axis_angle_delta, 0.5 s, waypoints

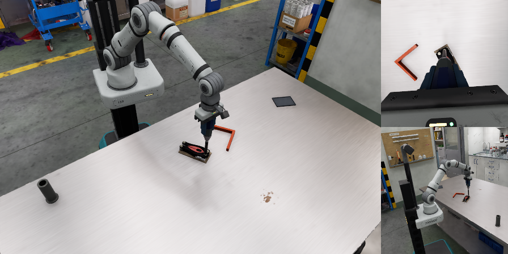R 654 219 194, 0 0 -100, 26 -97 0, 34. Base. Camera 1333 -184 979, -64 31 -70, 41 91 2

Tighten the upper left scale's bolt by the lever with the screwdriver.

position: 0.0 -0.1 -0.6; rotation: 0.08 0.90 -0.44 0.1; gripper: 0.0
base: 0.0 0.0 0.0
